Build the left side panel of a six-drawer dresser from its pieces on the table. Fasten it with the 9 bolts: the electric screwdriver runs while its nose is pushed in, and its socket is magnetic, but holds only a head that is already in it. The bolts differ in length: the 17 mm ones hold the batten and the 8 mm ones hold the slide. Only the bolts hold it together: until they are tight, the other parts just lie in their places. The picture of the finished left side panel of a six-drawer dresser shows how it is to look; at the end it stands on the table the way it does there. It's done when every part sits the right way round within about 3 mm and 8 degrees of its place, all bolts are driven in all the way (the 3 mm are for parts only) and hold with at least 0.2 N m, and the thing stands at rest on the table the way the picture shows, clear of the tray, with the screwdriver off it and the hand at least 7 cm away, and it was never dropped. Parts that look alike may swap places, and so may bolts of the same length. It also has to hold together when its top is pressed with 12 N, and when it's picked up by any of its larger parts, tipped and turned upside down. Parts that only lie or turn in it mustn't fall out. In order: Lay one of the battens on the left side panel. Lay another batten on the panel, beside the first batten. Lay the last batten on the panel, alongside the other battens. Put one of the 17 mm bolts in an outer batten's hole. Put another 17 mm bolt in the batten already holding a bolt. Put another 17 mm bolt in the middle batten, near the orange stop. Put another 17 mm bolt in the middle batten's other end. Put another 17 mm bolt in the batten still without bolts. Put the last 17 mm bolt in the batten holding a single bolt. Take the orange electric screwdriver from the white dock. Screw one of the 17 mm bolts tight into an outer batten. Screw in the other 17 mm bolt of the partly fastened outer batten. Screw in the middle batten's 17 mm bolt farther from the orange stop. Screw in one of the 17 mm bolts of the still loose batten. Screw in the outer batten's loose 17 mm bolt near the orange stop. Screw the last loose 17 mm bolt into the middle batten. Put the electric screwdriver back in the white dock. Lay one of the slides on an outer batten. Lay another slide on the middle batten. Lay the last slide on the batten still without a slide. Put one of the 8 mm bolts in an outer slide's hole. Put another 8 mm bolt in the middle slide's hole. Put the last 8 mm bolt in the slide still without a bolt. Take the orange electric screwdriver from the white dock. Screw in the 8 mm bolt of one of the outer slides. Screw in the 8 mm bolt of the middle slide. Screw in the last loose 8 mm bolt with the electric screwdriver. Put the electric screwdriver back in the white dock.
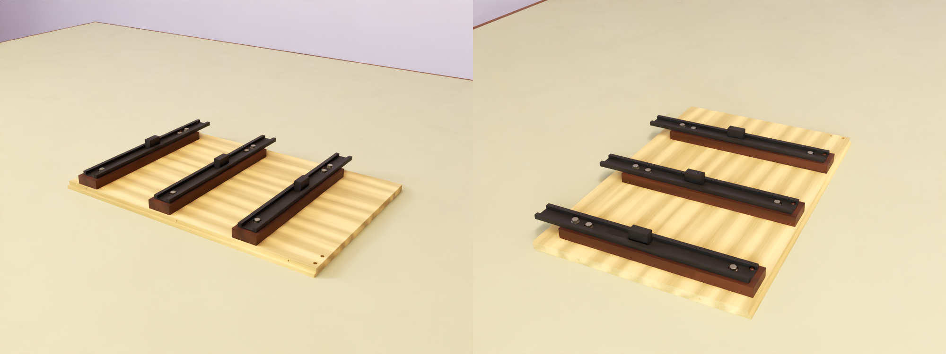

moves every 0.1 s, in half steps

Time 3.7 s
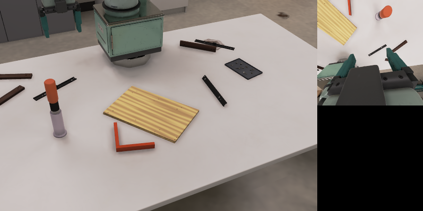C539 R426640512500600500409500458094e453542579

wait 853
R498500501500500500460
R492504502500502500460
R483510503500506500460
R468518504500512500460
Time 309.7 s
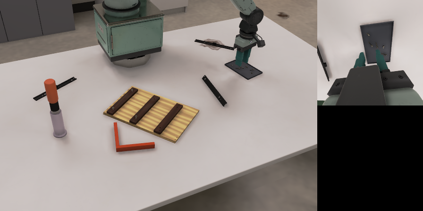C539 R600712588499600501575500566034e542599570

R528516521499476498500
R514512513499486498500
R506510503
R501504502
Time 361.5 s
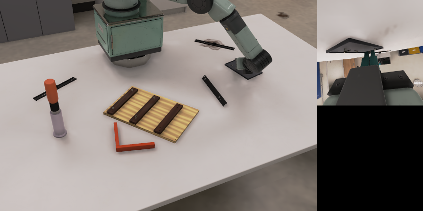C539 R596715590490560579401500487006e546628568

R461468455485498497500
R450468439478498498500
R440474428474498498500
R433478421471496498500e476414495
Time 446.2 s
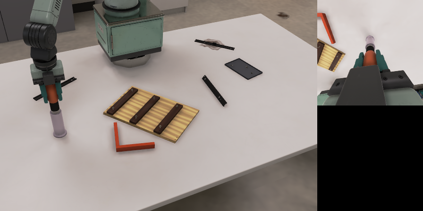C539 R419683480500600500405500468035e436574542

R499464498
R500450496
R501442497
R500434500
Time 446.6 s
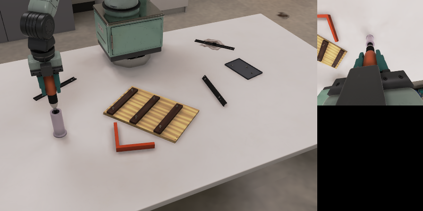C539 R419674480500600500405500468035e437570545

R500428500503500501500
R506424503
R514430508500500500500
R528442517
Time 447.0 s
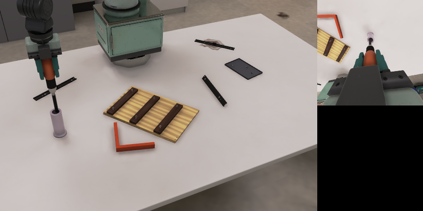C539 R420659481500600500405500468035e440563550

R542456527
R562474537
R573492544
R580510549
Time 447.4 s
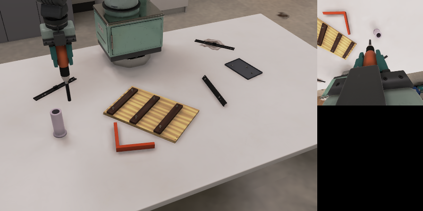C539 R432653488500600500405500468035e447555558

R584524552
R581532551
R579538548
R574544546
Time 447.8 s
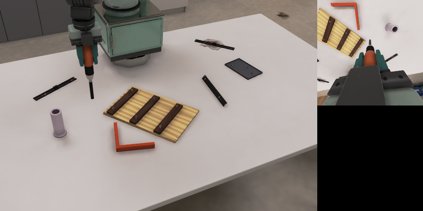C539 R450660499500600500405500468035e455550562

R567548543
R559550536
R544546526
R530540520
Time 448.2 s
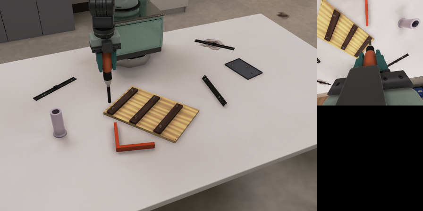C539 R462671507500600500405500468035e460551560

R516528512
R506514506
R501506502
R500502500
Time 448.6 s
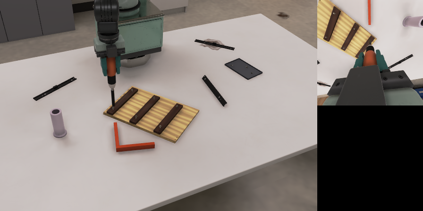C539 R464675508500600500405500468035e461552558

hold
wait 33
R500500500
R499502503
R498504505
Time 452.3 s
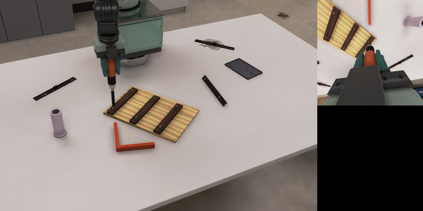C539 R464676509500600500405500468035e461553558

R497506506
R497506504
R498504501
R498504501
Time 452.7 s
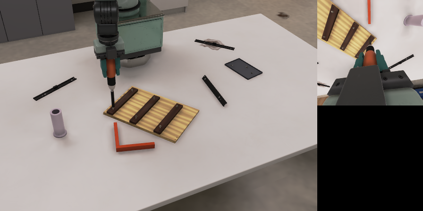C539 R463678509500600500405500468035e460553557

R498504501
R500502500
R500502500
R500502500
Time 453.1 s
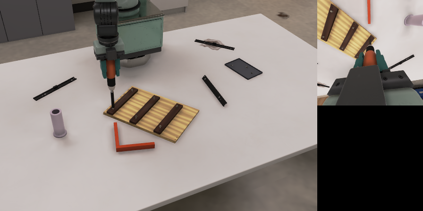C539 R463679510500600500405500468035e460554557

hold
hold
hold
hold
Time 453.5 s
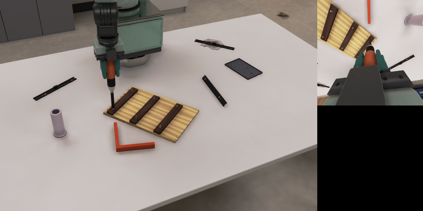C539 R463679510500600500405500468035e460554557

hold
hold
R500498500
hold
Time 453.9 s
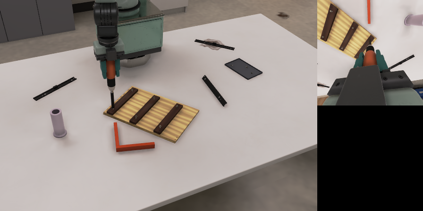C539 R463679510500600500405500468035e460554557

hold
R500500500
R500504500
R500508500
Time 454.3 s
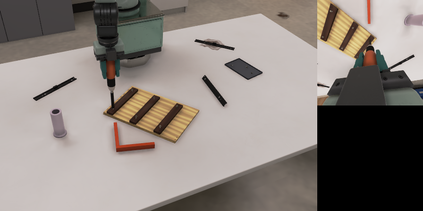C539 R463679510500600500405500468035e460554557

R500510500
hold
hold
R500506500
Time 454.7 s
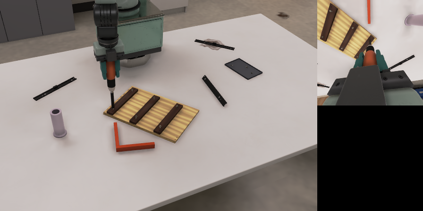C539 R463680510500600501405500468035e460554556

R500508500
R498508501
hold
R498508501
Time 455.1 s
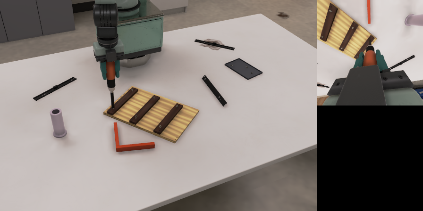C539 R463680510500600501405500468035e460554556

hold
R498508501
hold
hold
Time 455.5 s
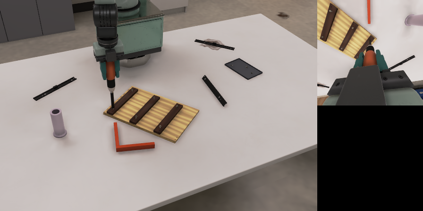C539 R463680510500600501405501467035e460554556

R498508501
R498510501
hold
hold
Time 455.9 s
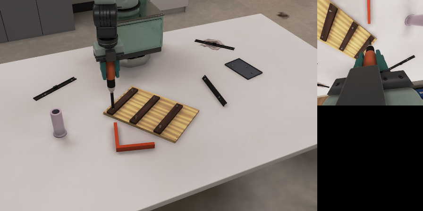C539 R463680510500600501405501467035e460554556

R498508501
hold
hold
hold
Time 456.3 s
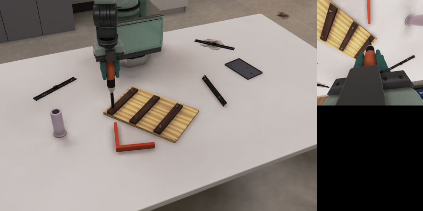C539 R463680509500600501405501467035e460554556

hold
hold
hold
R499510503
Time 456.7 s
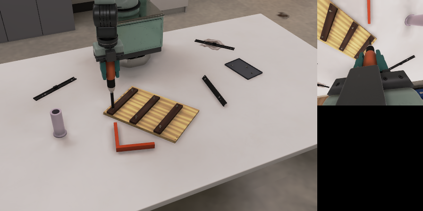C539 R463680510500600501405501467035e460554556

hold
R498508501
hold
hold
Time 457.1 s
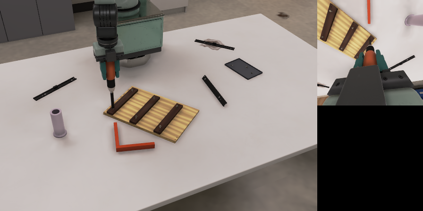C539 R463680510500600501405501467035e460554556

hold
hold
hold
R498510501
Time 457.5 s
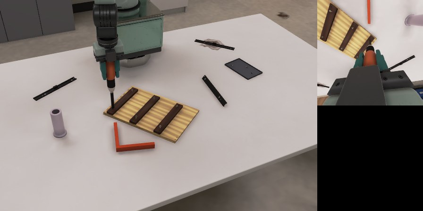C539 R463680510500600501405501467035e460554556

hold
R499508503
hold
hold
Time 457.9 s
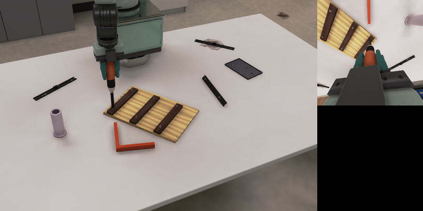C539 R463680510500600500405500467035e460554556

hold
R498510501
hold
R498508501
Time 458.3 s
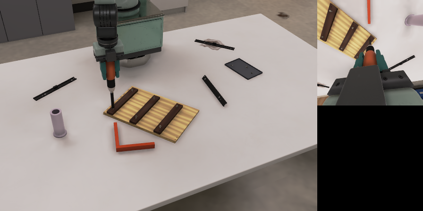C539 R463680510500600500405501467035e460554556

hold
hold
hold
hold
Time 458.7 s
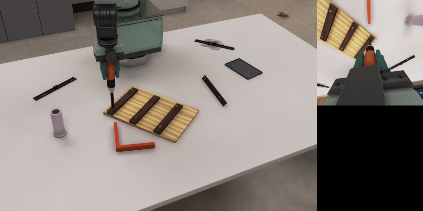C539 R463680510500600501405501467035e460554556

R498510501
hold
hold
R499508503
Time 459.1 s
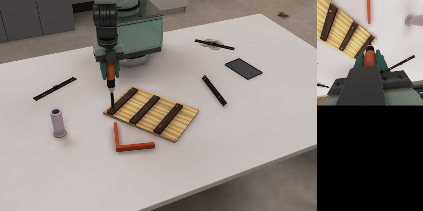C539 R463680509500600501405501467035e460554556

hold
hold
R498510501
hold
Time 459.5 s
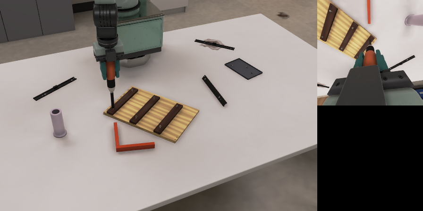C539 R463680510500600500405501467035e460554556

R498508501
hold
hold
hold
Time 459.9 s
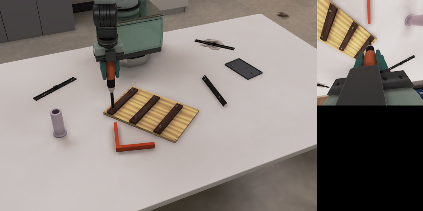C539 R463680510500600500405501467035e460554556

hold
hold
hold
hold
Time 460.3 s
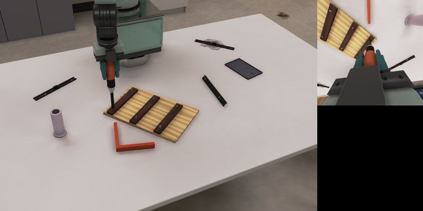C539 R463680510500600500405501467035e460554556

Re521504493
hold
hold
hold
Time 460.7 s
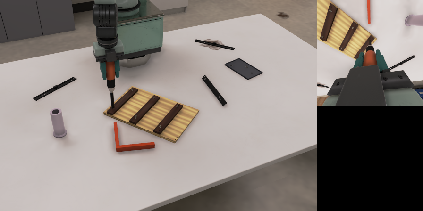C539 R463680510501600500405501467035e462554556

hold
R499510503
hold
R497508504
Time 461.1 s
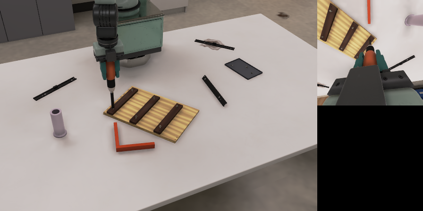C539 R463680510500600500405501467035e462554556

R495508503
hold
R497510499
hold
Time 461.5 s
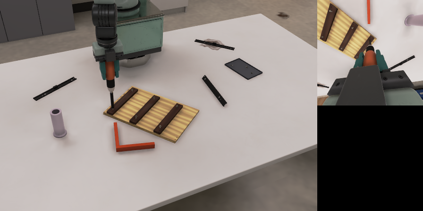C539 R463680509501600500405501467035e462554556

R499510503
hold
R499508503
hold
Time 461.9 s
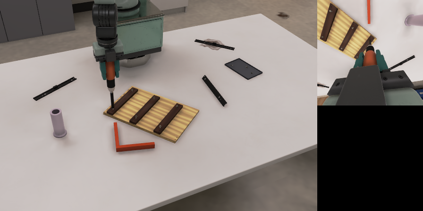C539 R463680510501600500405501467035e462554556

hold
hold
R497510504
hold
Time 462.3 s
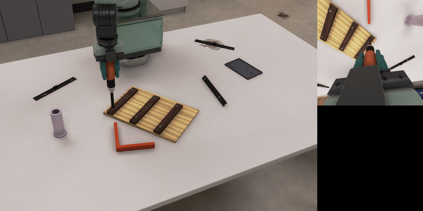C539 R463680510501600500405501467035e462554556

hold
hold
hold
hold
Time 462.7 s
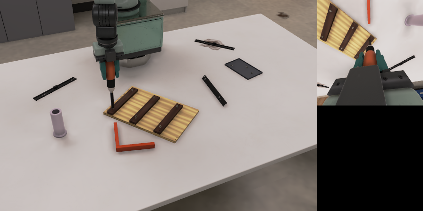C539 R463680510501600500405501467035e462554556

hold
hold
hold
hold
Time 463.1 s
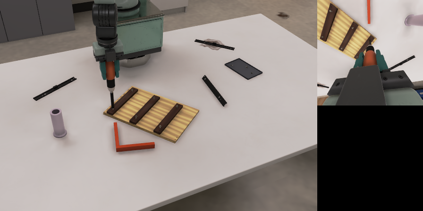C539 R463680510501600500405501467035e462554556

hold
R499508503
hold
R498510505
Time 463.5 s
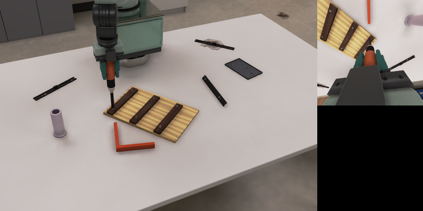C539 R463680510500600500405500467035e462554556

hold
R496510505
R495510503
R497508502
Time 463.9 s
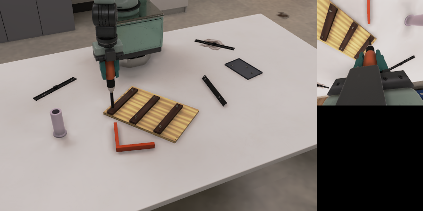C539 R463680510501600500405501467035e462554556

R498508501
R499510503
hold
hold
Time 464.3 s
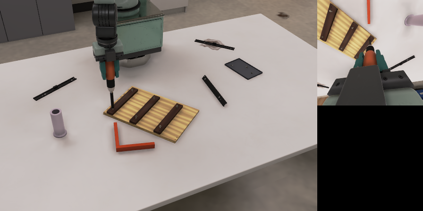C539 R463680510501600500405501467035e462554556

hold
hold
R497508504
hold
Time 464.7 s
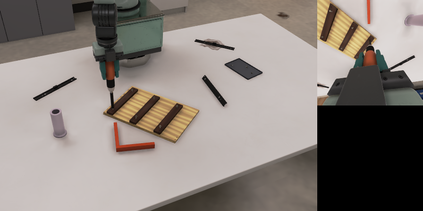C539 R463680510501600500405501467035e462554556

hold
R499510503
hold
hold
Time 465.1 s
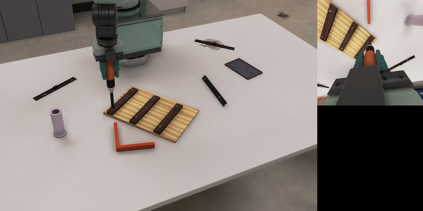C539 R463680510501600500405501467035e462554556

hold
hold
hold
hold
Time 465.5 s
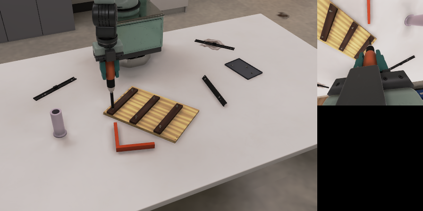C539 R463680510501600500405501467035e462554556

hold
hold
hold
hold
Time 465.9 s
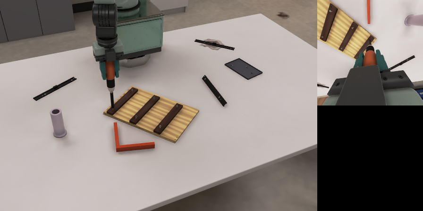C539 R463680510501600500405501467035e462554556

hold
hold
hold
hold
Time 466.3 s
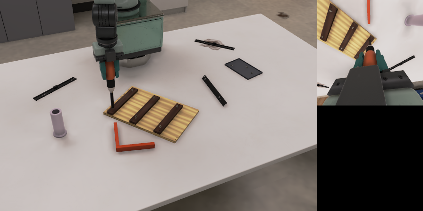C539 R463680510501600500405501467035e462554556

hold
hold
hold
hold
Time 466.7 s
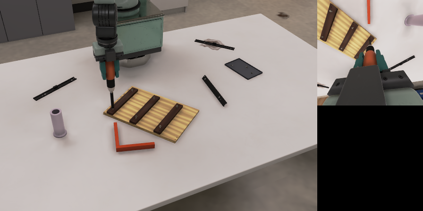C539 R463680510501600500405501467035e462554556

hold
hold
hold
hold
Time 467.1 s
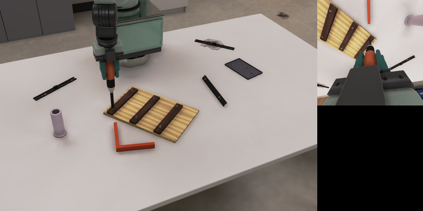C539 R463680510501600500405501467035e462554556

hold
hold
hold
hold
